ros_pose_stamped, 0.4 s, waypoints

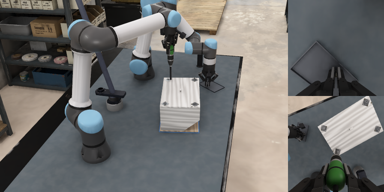R 324 120 354, 0 0 -100, -34 -94 0, 35. L 512 351 28, -3 0 -100, -99 -15 3, 5. Camera 736 -1582 1143, -28 80 -53, 95 29 -6
right_pose: {position: {x: 0.3243, y: 0.1203, z: 0.3536}, orientation: {x: -0.985, y: 0.173, z: -0.002, w: 0.000}}
right_gripper: {position: 0.0348}
left_pose: {position: {x: 0.5119, y: 0.3510, z: 0.0283}, orientation: {x: 0.758, y: -0.652, z: -0.013, w: 0.012}}
left_gripper: {position: 0.0054}

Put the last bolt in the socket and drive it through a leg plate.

right_pose: {position: {x: 0.3243, y: 0.1204, z: 0.3484}, orientation: {x: -0.985, y: 0.174, z: -0.002, w: 0.001}}
right_gripper: {position: 0.0250}
left_pose: {position: {x: 0.5119, y: 0.3510, z: 0.0273}, orientation: {x: 0.758, y: -0.652, z: -0.013, w: 0.012}}
left_gripper: {position: 0.0004}
